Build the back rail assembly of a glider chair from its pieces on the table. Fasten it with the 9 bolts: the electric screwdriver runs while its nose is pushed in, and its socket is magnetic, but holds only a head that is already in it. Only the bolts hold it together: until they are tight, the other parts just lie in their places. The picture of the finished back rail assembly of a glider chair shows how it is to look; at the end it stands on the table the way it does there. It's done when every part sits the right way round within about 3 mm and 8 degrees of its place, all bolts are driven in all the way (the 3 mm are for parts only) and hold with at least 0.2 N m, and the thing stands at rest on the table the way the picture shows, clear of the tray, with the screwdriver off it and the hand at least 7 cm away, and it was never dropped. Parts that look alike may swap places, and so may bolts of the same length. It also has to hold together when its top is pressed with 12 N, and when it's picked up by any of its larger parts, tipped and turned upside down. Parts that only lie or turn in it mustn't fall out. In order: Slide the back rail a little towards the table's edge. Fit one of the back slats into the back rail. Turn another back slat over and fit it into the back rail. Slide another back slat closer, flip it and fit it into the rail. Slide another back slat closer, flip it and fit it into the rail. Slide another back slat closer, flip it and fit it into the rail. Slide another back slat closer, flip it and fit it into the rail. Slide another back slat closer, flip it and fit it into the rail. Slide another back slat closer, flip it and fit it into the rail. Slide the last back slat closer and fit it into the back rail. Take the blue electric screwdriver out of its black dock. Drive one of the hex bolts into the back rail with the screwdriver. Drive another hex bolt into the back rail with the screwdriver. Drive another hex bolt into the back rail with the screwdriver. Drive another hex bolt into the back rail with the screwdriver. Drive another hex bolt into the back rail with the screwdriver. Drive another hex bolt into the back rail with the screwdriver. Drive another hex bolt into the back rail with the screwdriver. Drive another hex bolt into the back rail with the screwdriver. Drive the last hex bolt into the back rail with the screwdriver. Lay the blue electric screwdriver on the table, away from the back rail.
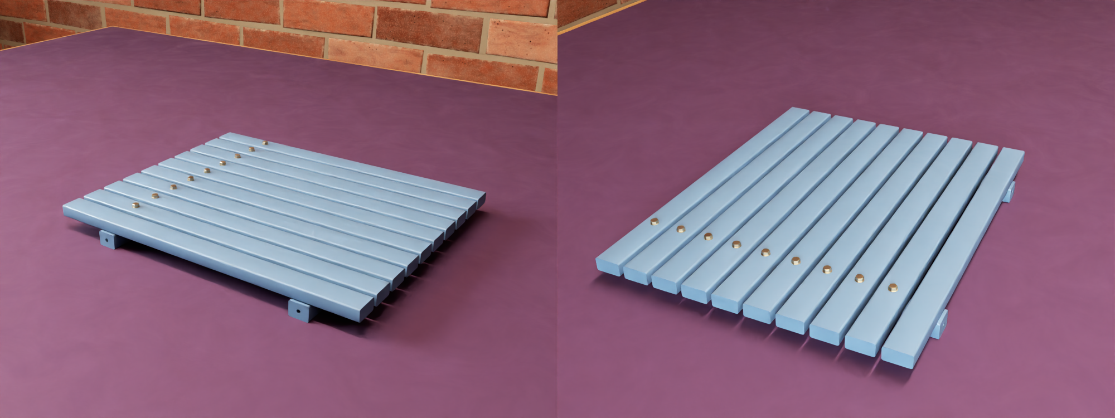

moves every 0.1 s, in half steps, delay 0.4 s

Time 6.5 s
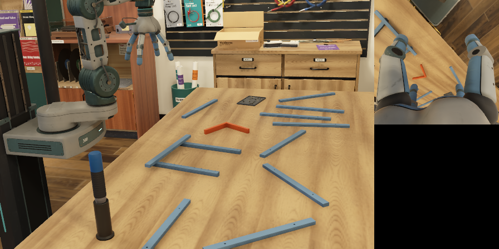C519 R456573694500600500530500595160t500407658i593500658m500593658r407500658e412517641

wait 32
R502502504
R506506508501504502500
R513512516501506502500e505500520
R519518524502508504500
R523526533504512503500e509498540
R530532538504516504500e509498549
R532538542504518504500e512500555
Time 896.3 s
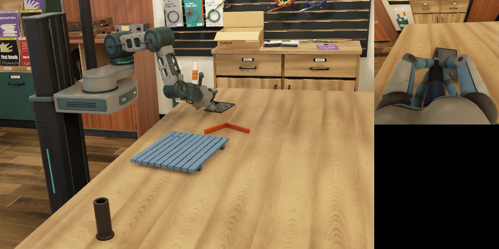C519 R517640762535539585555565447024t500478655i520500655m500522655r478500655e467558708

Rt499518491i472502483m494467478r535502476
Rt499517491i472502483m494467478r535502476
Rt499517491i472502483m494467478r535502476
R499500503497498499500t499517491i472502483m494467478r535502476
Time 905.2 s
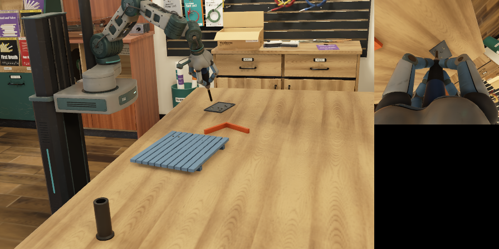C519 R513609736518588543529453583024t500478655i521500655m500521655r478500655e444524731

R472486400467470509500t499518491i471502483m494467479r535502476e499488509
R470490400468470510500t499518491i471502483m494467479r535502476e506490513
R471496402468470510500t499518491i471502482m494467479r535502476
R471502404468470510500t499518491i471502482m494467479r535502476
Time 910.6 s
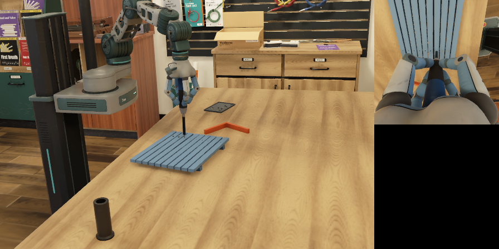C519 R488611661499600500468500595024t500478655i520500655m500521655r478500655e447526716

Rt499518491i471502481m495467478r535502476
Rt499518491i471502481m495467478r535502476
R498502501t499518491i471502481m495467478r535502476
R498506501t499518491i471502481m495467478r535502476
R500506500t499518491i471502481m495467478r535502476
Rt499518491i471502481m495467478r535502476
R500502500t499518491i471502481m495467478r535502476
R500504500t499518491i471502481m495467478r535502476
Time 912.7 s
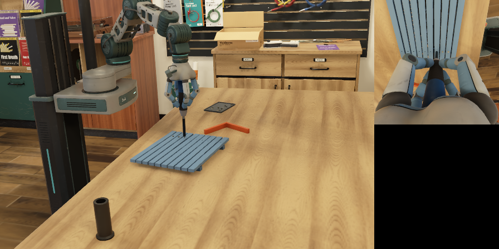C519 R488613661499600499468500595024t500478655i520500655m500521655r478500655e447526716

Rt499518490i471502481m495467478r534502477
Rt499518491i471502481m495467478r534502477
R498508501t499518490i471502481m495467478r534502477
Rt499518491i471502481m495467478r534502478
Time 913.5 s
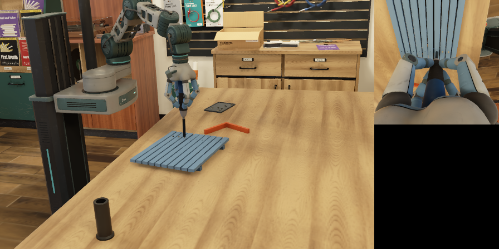C519 R488614660499600499468500595024t500478655i520500655m500521655r478500655e447526716

R501508502t499518491i471502481m495467478r534502477
Rt499518491i471502481m495467478r533502478
Rt499518491i471502481m495467478r533502478
R498506501t499518490i471502481m495467478r534502477
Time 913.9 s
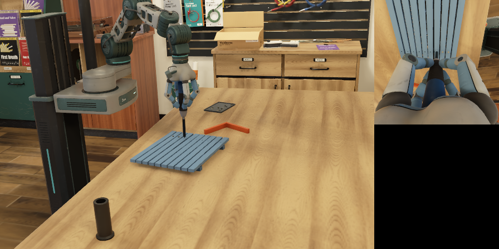C519 R488614660499600499468500595024t500478655i520500655m500521655r478500655e447526716

Rt499518491i471502481m495467478r534502477
Rt499518491i471502481m495467478r534502478
Rt499518491i471502481m495467478r533502478
Rt499518491i471502481m495467478r533502478
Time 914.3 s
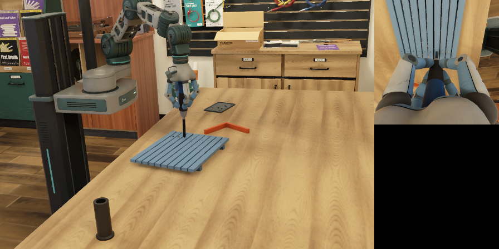C519 R488614661499600499468500595024t500478655i520500655m500521655r478500655e447527716

Rt499518491i471502481m495467478r534502478
Rt499518491i471502481m495467478r534502477e555390474
Rt499518491i471502481m495467478r534502477
R497510497t499518491i471502481m495467478r534502477
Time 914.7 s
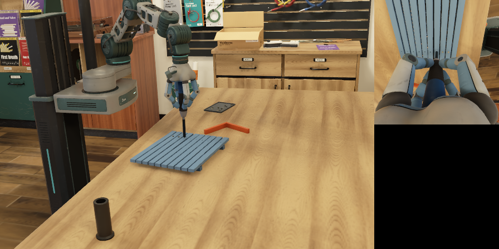C519 R488614661499600499468500595024t500478655i520500655m500521655r478500655e447526716

Rt499518491i471502482m495467478r534502477
Rt499518491i471502482m495469480r533502478
Rt499518491i471502482m495468480r532502479
Rt499518490i471502481m495467478r533502478
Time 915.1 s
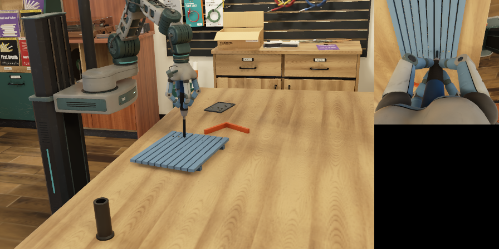C519 R489614661499600499468501595024t500478655i520500655m500521655r478500655e452516714

Rt499518490i471502481m495467478r534502477
R498506501t499518491i471502482m495468479r534502478
Rt499518491i471502482m495468480r533502479
Rt499518491i471502482m495468480r533502479
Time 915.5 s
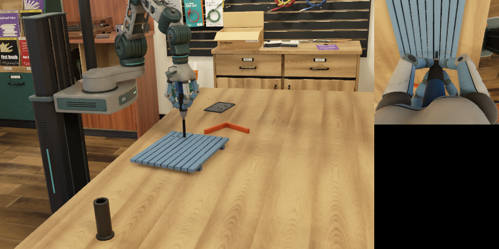C519 R488614661499600499468501595024t500478655i520500655m500521655r478500655e453512713

R499508503t499518491i471502481m495468479r533502478
Rt499518491i471502482m495467479r533502478
Rt499518491i471502482m495467479r533502478
Rt499518491i471502481m495467479r533502478
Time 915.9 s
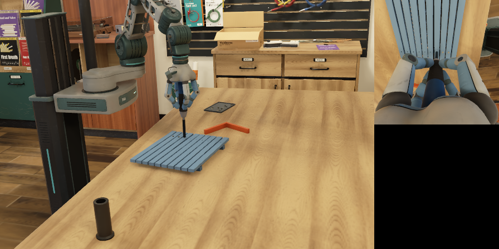C519 R488614660499600499468500595024t500478655i520500655m500521655r479500655e454512712

R500506500t499518491i471502481m495468479r533502478
Rt499518491i471502481m495468479r533502478
Rt499518491i471502481m495468479r533502478
Rt499518491i471502481m495467479r533502478
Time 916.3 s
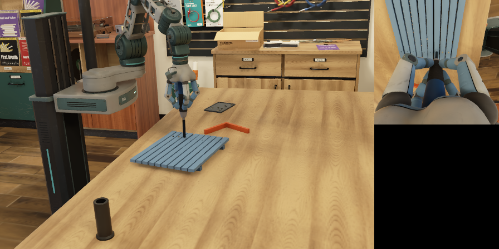C519 R488615661499600499468500595024t500478655i520500655m500521655r478500655e454512712

Rt499518491i471502482m495467479r533502478
R501508502t499518491i471502482m495468479r533502478
Rt499518491i471502481m495468479r533502478
Rt499518491i471502481m495468479r533502478
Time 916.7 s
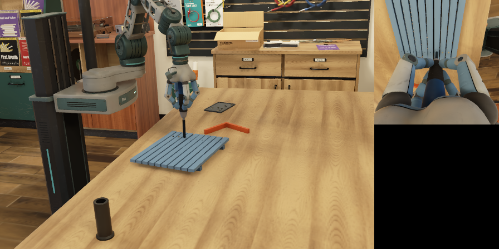C519 R488615660499600499468500595024t500478655i520500655m500521655r478500655e454513712

R498506501t499518491i471502482m495467479r533502478
Rt499518491i471502482m495467479r533502478
Rt499518491i471502481m495468479r533502478
Rt499518491i471502481m495468479r533502478
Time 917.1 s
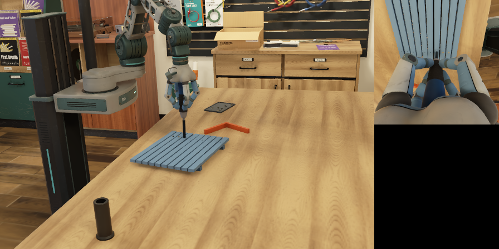C519 R488615661499600499468500595024t500478655i520500655m500521655r478500655e454513712

Rt499518491i471502481m495467479r533502478
Rt499518490i471502481m495467478r533502478
Rt499518490i471502481m495468479r533502478
Rt499518491i471502482m495468480r533502479e509460468
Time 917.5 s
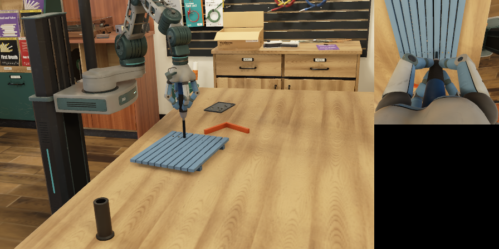C519 R488615661499600499468500595024t500478655i520500655m500521655r479500655e454513712

Rt499518491i471502482m495468480r533502479
Rt499518491i471502482m495467479r534502478
R497506505498500501500t499518491i471502482m495468479r534502478
R507506521487500506500t499518490i471502481m495468479r532502479
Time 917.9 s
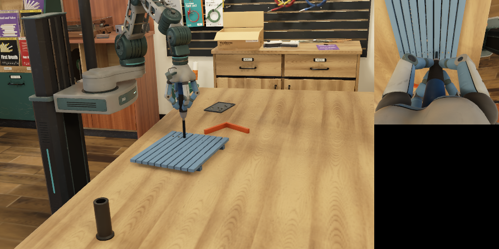C519 R488615661499600499467500595024t500478655i520500655m500521655r478500655e454513712

R514508531476500510500t499518490i471502481m495468479r532502479
R515508541470502512500t499518490i471502481m495468479r533502478
R513506540470502512500t499518491i471502482m495468480r534502478
R509506529478500509500t499518491i471502482m495467479r534502478
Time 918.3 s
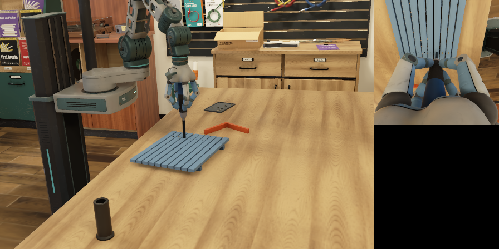C519 R488615661499600498467501594024t500478655i520500655m500521655r479500655e454507709

R507502517485500507500t499518491i471502481m495467478r533502478
R504500511491500505500t499518490i471502481m495467478r533502478
R502498508t499518491i471502482m495467479r533502479
R502496506t499518490i471502481m495467478r533502478
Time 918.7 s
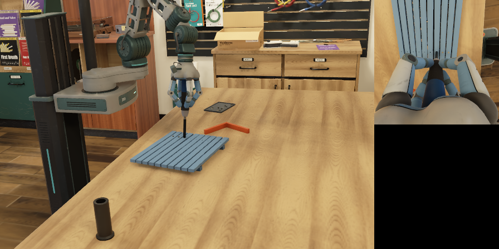C519 R490616667492598480467517593025t500478655i520500655m500521655r478500655e456507720

R501492502498500501500t499518490i471502481m495467478r534502477
R503488501t499518490i471502481m495467478r534502477
R503484501t499518490i471502481m495467478r534502477
R501476502t499518490i471502481m495467478r533502478
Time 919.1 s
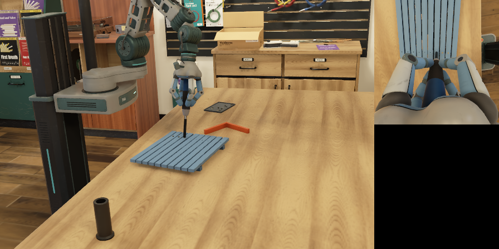C519 R491615669489596473466522591025t500478655i520500655m500521655r478500655e457507724

R499470504500502500500t499518490i471502481m495467478r533502478
R501474510499508498500t499518490i471502481m495467478r533502478
R506482517499516496500t499518491i471502481m495467478r534502477
R510484524499526492500t499518491i471502481m495467478r534502477
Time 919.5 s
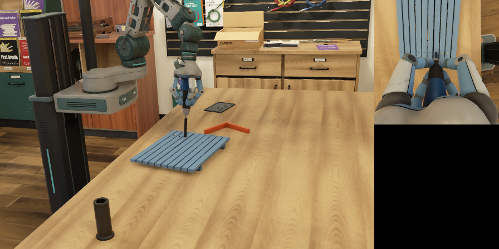C519 R492614670489595472466523591025t500478655i520500655m500521655r479500655e457507724

R513480534499534490500t499518491i471502482m495467479r534502478
R516476543498544488500t499518491i471502481m495467478r533502478
R521474552499552485500t499518491i471502481m495467478r534502478
R523474558499560484500t499518491i471502481m495467478r534502477
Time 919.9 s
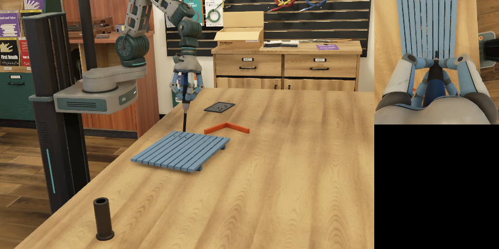C519 R492610671489596472472524593025t500478655i520500655m500521655r478500655e454506727

R523476564498564482500t499518491i471502481m495467478r534502477
R526480567500566481500t499518491i471502481m495467478r534502477
R528484567500568481500t499518491i471502481m495467478r534502477
R528486567501570483500t499518491i471502481m495467478r534502477
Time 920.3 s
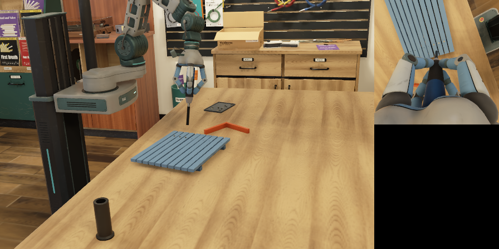C519 R496605680490596475504526597025t500478655i520500655m500521655r478500655e452505732

R528486567501570483500t499518491i471502481m495467478r534502477
R526488567501570483500t499518491i471502481m495467478r534502477
R526490567501570485500t499518491i471502481m495467478r534502477
R528494567501570485500t499518491i471502481m495467478r534502477e504510526
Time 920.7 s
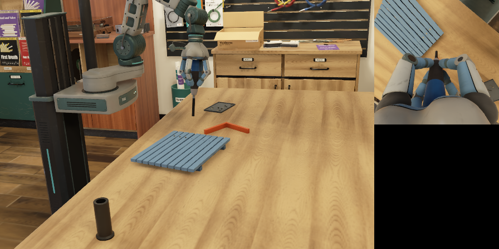C519 R501601694492597478551523583025t500478655i520500655m500521655r478500655e450505738

R528496567501570485500t499518491i471502481m495467478r534502477
R526496567502570487500t499518491i471502481m495467478r534502477
R527496565502570487500t499518491i471502481m495467478r534502477
R527500565502570487500t499518491i471502481m495467478r534502477
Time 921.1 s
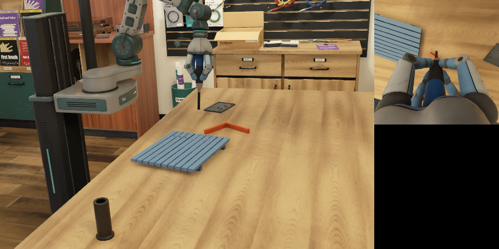C519 R507599709493598482587515546025t500478655i520500655m500521655r478500655e450506742

R526500567502570487500t499518491i471502481m495467478r534502477
R526502567503570489500t499518491i471502481m495467478r534502477
R528504567503570491500t499518491i471502481m495467478r534502477
R528504567503570491500t499518491i471502481m495467478r534502477
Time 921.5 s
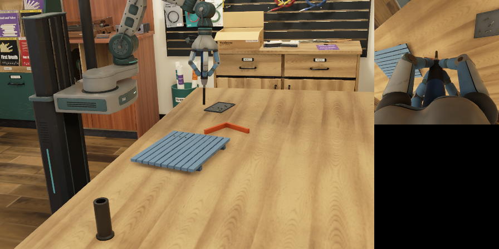C519 R513598723494599486600505497025t500478655i520500655m500521655r478500655e451508747

R528506567503570491500t499518491i471502481m495467478r534502477
R527508565503570491500t499518491i471502481m495467478r534502477e514522525
R529512564503572491500t499518491i471502481m495467478r534502477
R527516565503572491500t499518491i471502481m495467478r534502477
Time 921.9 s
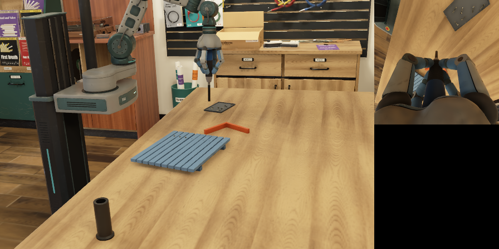C519 R518599737496599489586498448025t500478655i520500655m500521655r478500655e454510752

R529518562504570492500t499518491i471502481m495467478r534502477
R527518563504570494500t499518491i471502481m495467478r534502477
R525520563504568494500t499518491i471502481m495467478r534502477
R523524558504562494500t499518491i471502481m495467478r534502477
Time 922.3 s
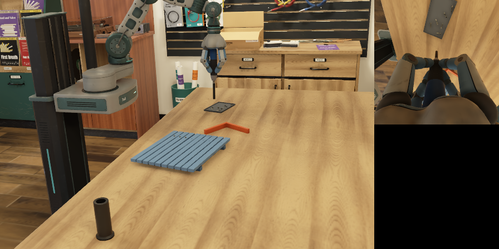C519 R524602751497600492549495413025t500478655i520500655m500521655r478500655e458515757

R522526548504554494500t499518491i471502481m495467478r534502477
R517524539503546497500t499518491i471502481m495467478r534502477
R512518532503538497500t499518491i471502481m495467478r534502477
R510512524503528497500t499518491i471502481m495467478r534502477
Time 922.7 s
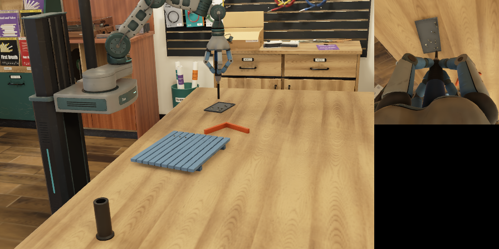C519 R530606765498600495500495400025t500478655i520500655m500521655r478500655e462520761

R508510518502520499500t499518491i471502481m495467478r534502477
R508506512502516499500t499518491i471502481m495467478r534502477
R505504509502512499500t499518491i471502481m495467478r534502477
R502502506t499518491i471502481m495467478r534502477
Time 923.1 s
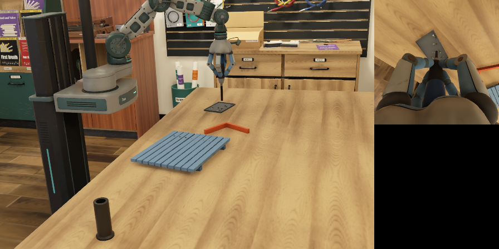C519 R534611774500600498465498406025t500478655i520500655m500521655r478500655e466524764

R501500504502504499500t499518491i471502481m495467478r534502477
Rt499518491i471502481m495467478r534502477
Rt499518491i471502482m495467478r534502477
Rt499518491i471502482m495467478r534502477
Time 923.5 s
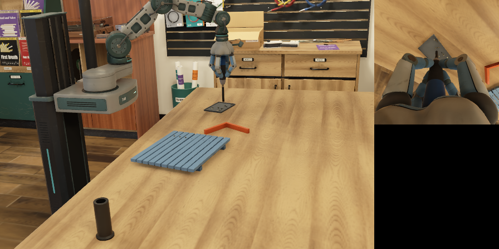C519 R535613777500600499454499411025t500478655i520500655m500521655r478500655e468526765

Rt499518491i471502481m495467478r534502477
Rt499518491i471502481m495467478r534502477
Rt499518491i471502481m495467478r534502477
Rt499518491i471502482m495467478r534502477
